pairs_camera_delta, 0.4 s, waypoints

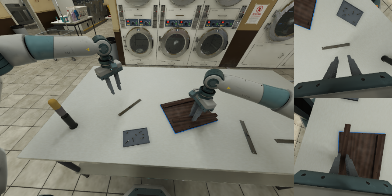R 269 112 630, -6 75 66, -20 -66 73, 20. L -187 -49 653, 3 69 73, -68 55 -48, 38. Base. Camera 602, 0 -72 -70

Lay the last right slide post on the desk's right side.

R: position x=+25 y=+33 z=+19 rotation rx=+2.8 ry=-1.5 rz=-5.5 grip=-20 | L: position x=-79 y=+6 z=+2 rotation rx=-2.2 ry=-1.2 rz=+1.3 | base forward=+0 left=+0 turn_left=+0.0
